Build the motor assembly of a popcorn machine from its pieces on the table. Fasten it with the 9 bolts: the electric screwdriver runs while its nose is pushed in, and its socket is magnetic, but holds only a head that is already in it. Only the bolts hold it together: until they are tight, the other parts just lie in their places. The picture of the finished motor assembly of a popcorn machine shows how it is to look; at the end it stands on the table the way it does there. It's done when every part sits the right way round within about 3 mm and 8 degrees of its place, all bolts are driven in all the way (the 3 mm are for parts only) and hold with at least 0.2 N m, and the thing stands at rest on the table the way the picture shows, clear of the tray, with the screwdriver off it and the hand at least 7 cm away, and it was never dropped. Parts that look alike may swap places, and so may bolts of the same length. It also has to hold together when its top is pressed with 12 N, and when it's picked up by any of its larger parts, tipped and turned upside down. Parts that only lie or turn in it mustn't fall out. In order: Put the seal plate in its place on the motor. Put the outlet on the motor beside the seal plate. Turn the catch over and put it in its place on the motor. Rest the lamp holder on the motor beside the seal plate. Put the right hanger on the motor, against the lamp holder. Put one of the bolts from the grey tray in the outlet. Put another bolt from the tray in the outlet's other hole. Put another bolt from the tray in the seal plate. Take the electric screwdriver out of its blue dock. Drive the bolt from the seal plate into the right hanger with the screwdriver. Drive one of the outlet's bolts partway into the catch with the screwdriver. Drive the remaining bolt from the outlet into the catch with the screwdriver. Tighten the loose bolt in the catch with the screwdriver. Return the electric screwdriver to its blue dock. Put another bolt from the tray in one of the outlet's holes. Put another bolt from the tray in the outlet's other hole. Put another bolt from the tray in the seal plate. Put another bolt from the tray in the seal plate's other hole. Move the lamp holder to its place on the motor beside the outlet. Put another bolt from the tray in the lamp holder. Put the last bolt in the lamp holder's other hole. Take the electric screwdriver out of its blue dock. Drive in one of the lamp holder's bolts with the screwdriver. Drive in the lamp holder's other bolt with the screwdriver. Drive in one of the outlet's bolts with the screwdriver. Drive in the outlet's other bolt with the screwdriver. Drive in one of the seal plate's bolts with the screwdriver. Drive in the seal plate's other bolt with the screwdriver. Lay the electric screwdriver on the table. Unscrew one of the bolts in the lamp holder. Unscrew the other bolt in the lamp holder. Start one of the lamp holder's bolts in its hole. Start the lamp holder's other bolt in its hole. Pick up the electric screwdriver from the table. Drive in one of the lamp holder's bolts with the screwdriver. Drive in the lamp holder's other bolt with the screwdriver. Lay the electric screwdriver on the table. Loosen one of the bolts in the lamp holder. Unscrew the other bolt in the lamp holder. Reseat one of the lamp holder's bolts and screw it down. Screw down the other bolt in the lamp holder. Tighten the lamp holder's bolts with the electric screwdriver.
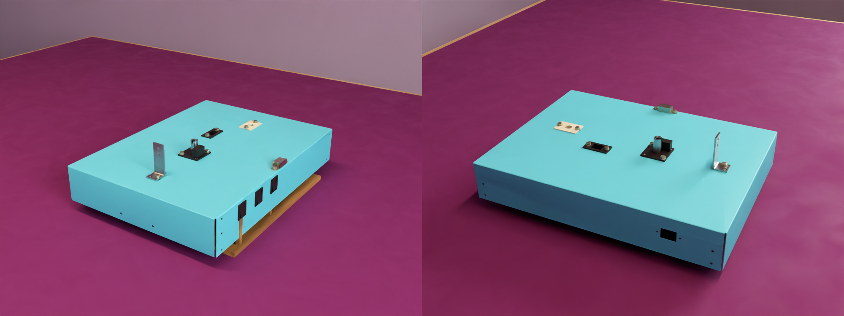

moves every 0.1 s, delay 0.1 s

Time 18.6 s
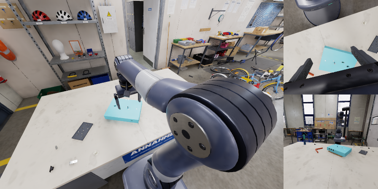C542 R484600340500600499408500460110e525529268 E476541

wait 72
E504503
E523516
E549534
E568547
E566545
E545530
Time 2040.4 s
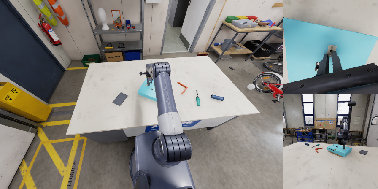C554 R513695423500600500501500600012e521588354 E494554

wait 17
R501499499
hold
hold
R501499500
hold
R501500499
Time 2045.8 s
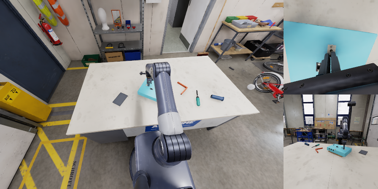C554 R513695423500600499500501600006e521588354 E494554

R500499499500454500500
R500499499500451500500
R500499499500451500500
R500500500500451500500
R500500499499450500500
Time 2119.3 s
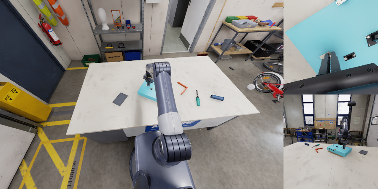C554 R513694423500600499584500445006e521587353 E494554

hold
R501499499
hold
hold
hold
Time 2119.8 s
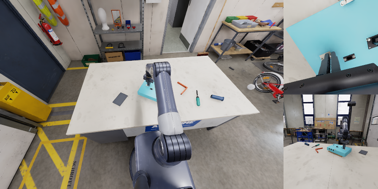C554 R513694423500600499585500448006e521587353 E494554

hold
hold
hold
hold
hold
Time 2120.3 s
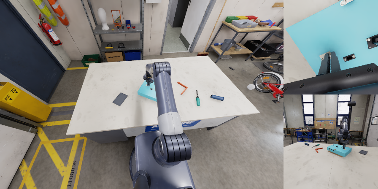C554 R513694423500600499585500447006e521587353 E494554

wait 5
R500499500
R500498500
hold
R501498499
hold
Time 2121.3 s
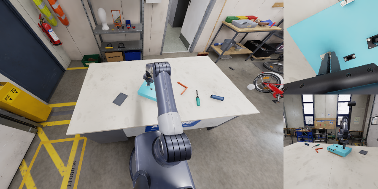C554 R513694423500600499585499447006e521587353 E494554

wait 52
R500500499
hold
R499500499
hold
R501500498
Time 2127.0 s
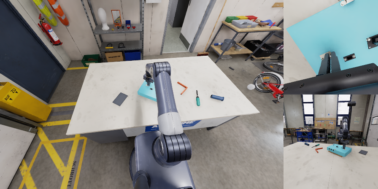C554 R513694423500600499585499447006e521587353 E494554

hold
hold
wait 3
R500500499
hold
hold
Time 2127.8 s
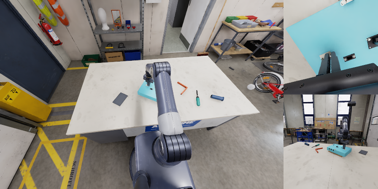C554 R513695423500600499585500447006e521587353 E494554

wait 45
R501499499
hold
hold
hold
hold
hold
hold
hold
hold
hold
hold
R500499499500499500514
R500499499500499500511
hold
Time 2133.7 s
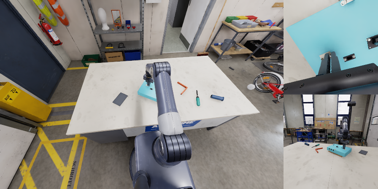C554 R513694423500600499586499448016e521587353 E494554

hold
hold
hold
hold
hold
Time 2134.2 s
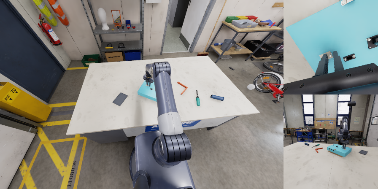C554 R513694423500600499586499448017e521587353 E494554

hold
hold
hold
hold
hold
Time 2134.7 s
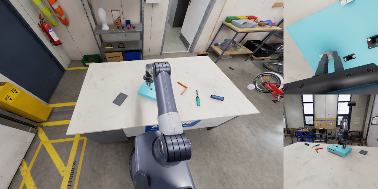C554 R513694423500600499586499448017e521587353 E494554

hold
hold
hold
hold
hold
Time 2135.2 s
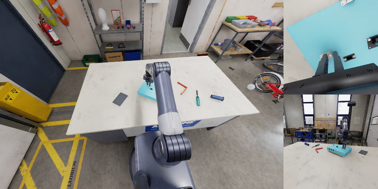C554 R513694423500600499586499448017e521587353 E494554

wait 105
R501498499
R501496499
R501495499
R500495499500501500500
R500497500500511500500
R500498500500524500503
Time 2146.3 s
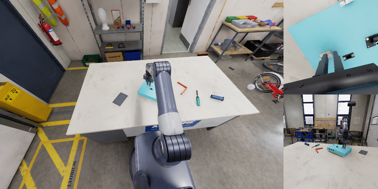C554 R513693423500600499582499442017e521586353 E494554

R499499500500531500500
R498499500500532500500
R498500500500531500495
R498500501501532500500
R498499501501532500500
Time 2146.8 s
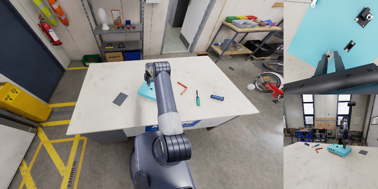C554 R512693423500600499540499408016e520587353 E494554

R498499500500531500500
R498499500500531500500
R498499501500532500500
R499499501500532501500
R499500500500531501503
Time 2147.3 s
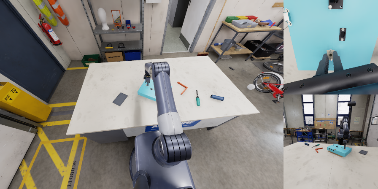C554 R511693424500600499474499403015e520588353 E494554

R500500499500521500500
R500500499500508500495
hold
R501499499
hold
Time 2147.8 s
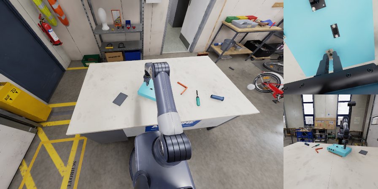C554 R511693424499600499457499410013e520588353 E494554

hold
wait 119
R501501499
R501502500
R501503500
R500502499
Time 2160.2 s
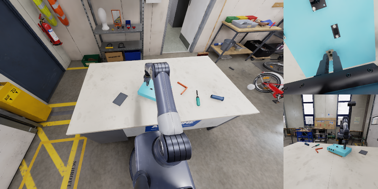C554 R511694424499600499457499410013e520588354 E494554

R500501499
R500501499
R501502499
hold
R501501499
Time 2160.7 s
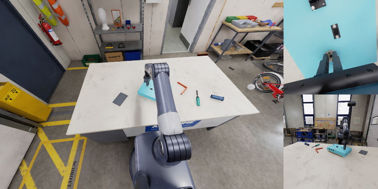C554 R511695424499600499457499410013e520589354 E494554

R501502499
hold
R501503499
R501504499
hold
R500505500
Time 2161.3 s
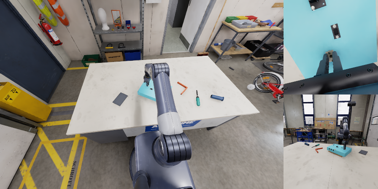C554 R511695424499600499457499410013e520590354 E494554

hold
R500506499
hold
hold
hold
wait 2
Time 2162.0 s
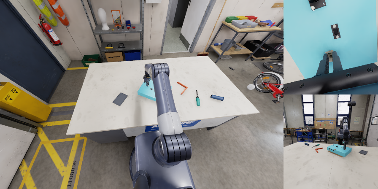C554 R511695424499600499457499410013e520590354 E494554

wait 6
R500506499501500501500
R500506500501500503500
R500506500501500503500
hold
R500506500500500499500
R500506499499500498500
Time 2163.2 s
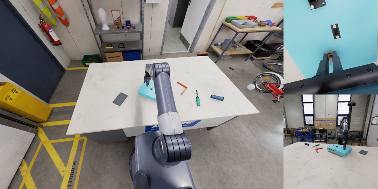C554 R511695424497600501457499410013e520589354 E494554

R500506499499500497500
R500507499498500496500
hold
R501507500
hold
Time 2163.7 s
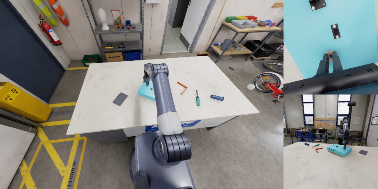C554 R511695424502600498457499410013e519591355 E494554

R501507499501500502500
R500507499502500503500
R500507499501500502500
R500506499
hold
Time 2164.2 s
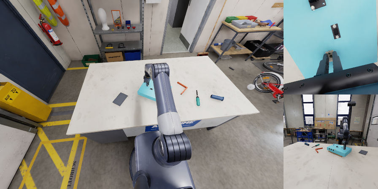C554 R511695424499600500457499410013e520590355 E494554

R500506499500500499500
hold
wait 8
R500505499
R500503499
R500502499
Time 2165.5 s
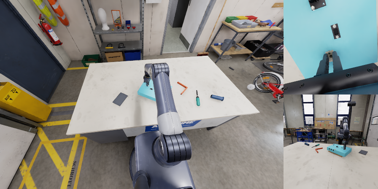C554 R511695424500600500457500410013e519589354 E494554

R500500499
R500498499
R500497499
hold
hold
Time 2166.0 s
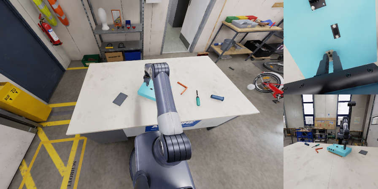C554 R511695424500600500457500410013e519589354 E494554

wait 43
R500500499
R500501499
R500502499
R500503500
R500504500
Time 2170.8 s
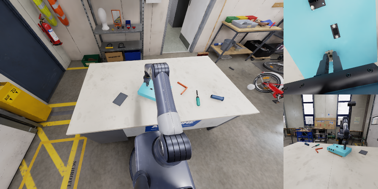C554 R511695424500600500457500410013e519589354 E494554

R500505500
R500506500
R500507500
R500508499
R500509499
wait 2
R501509499500500502500
R501509499501500503500
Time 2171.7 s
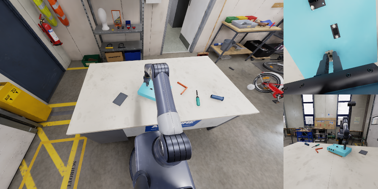C554 R511695425500600500457500410013e520590355 E494554

R501509499501500503500
hold
R501509499499500499500
R501509499498500497500
R501509499498500497500
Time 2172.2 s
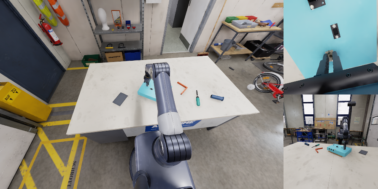C554 R511695424498600500457499410013e520590355 E494554

R501509499498500496500
hold
hold
R501509499501500501500
R501509499501500503500
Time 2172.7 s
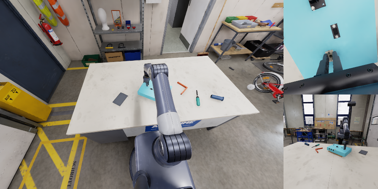C554 R511695424502600498457499410013e519590355 E494554

hold
hold
R501508499500500500500
hold
hold
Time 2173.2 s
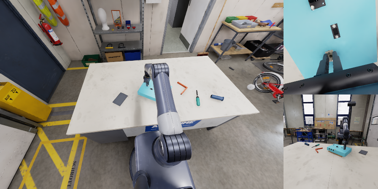C554 R511695424500600499457499410013e519590355 E494554

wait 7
R501507499
R501506499
R501504499
R501502500
R501501499
R501499499
R501498499
hold
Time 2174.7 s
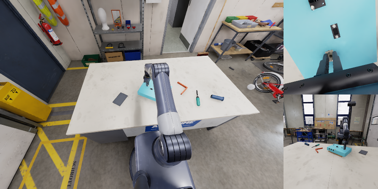C554 R511695424500600499457499410013e520589354 E494554

hold
R500498499
hold
hold
hold
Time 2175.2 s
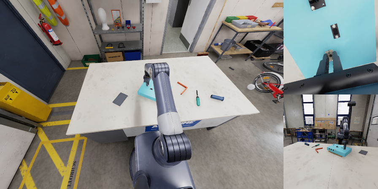C554 R511695424500600499457499410013e519589354 E494554

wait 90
R502499499
R504499498
R505499497
R506499497
R505500498
R503500499500496500500
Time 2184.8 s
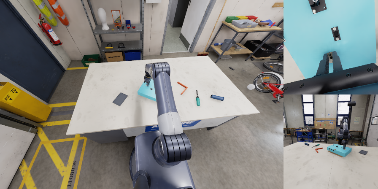C554 R512695423500600499457499410013e520588354 E494554

R502500499500483500500
R501499499500471500500
R501499499500467500500
R500499499500467500500
R500499499500467500500
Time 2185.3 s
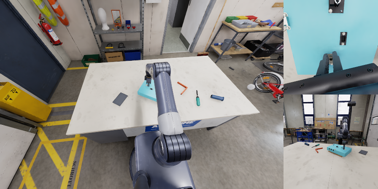C554 R513695423500600499493499400013e521588354 E494554

R500499499500466500500
R500499499500466500500
R500499499500471500500
R501499499500484501500
hold
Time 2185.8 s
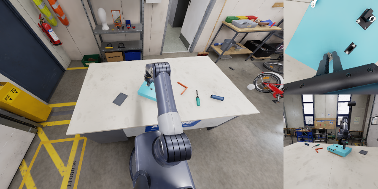C554 R513695423500600499552499414013e521588354 E494554

R501499500501500500500
hold
R500500499
hold
hold
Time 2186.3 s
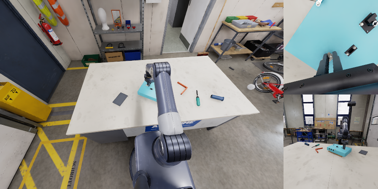C554 R513695423500600499555500417013e521588354 E494554

hold
hold
hold
hold
hold
hold
hold
hold
hold
hold
hold
hold
hold
hold
hold
hold
hold
hold
hold
hold
hold
hold
hold
hold
hold
hold
hold
hold
hold
hold
hold
hold
hold
hold
hold
hold
hold
hold
hold
hold
hold
R501498499
hold
R501498499
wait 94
R500500498
hold
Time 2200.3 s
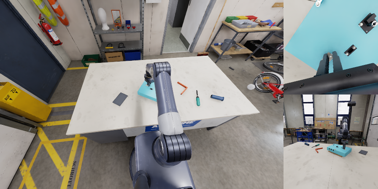C554 R513695423500600499555500417013e521587353 E494554

hold
R501499499
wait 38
R500499499500500500497
hold
hold
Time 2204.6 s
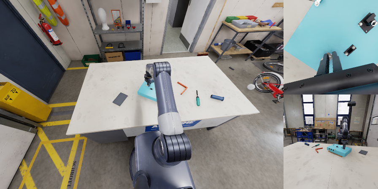C554 R513695423500600499555500417010e521587353 E494554

R501499499500500500497
hold
hold
hold
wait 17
R500500499500500500497
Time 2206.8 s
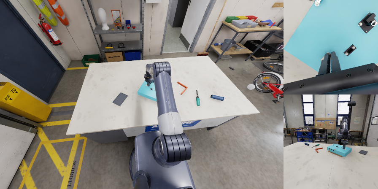C554 R513695423500600499555500417007e521587353 E494554

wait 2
R501500499500500500504
hold
R501501499
R501500499500501500500
R501500499500512500500
R501500499500527500500
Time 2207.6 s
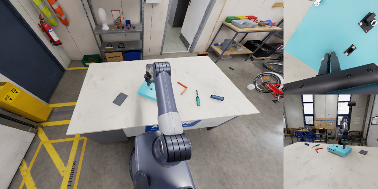C554 R513695423500600499553500415006e521587353 E494554

R501500499500535500500
R501500499500537500500
R501500499500537500500
R501500499500536500500
R501500499499537500500
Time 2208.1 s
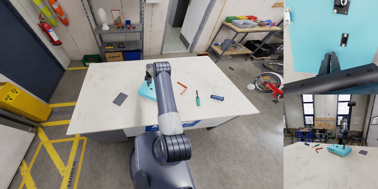C554 R513695423499600500490500401006e521587353 E494554

R501500499499537500500
R501500499500537500500
R501500499500536499500
R501500499500535499500
R502500499500536500500
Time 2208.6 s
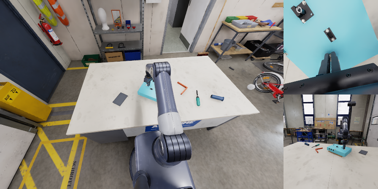C554 R513695423500600499428500430006e521587353 E494554

R502500499500537500500
R502500498500536500500
R502500498500537500500
R501500498500537500500
R501500498499536500500
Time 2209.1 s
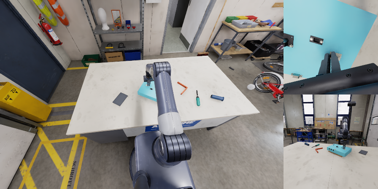C554 R517693421499600500400499494006e525585351 E494554

R501500498499536500500
R501501498499537500500
R501500498500536500500
R501500498500536500500
R501500498499536500500
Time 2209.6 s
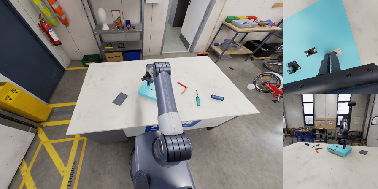C554 R513695423500600500419499559006e521587353 E494554

R501500498499536500500
R501500498500536500500
R501501498500536500500
R501500498499537500500
R501500498499537500500
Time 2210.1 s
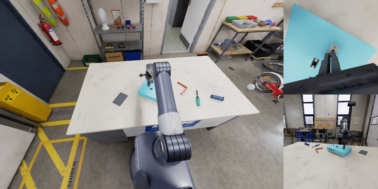C554 R513695423500600500483500599006e521587353 E494554

R501500498500536499500
R500500498500536499500
R500501498499535500500
R501501498499523501500
R501501499500509500500
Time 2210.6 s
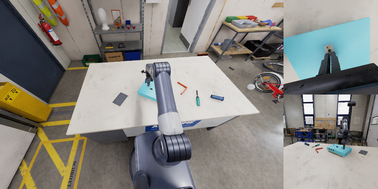C554 R513695423500600499541501591006e521588354 E494554

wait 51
R501500499
hold
R501499499
hold
R500498499
hold
hold
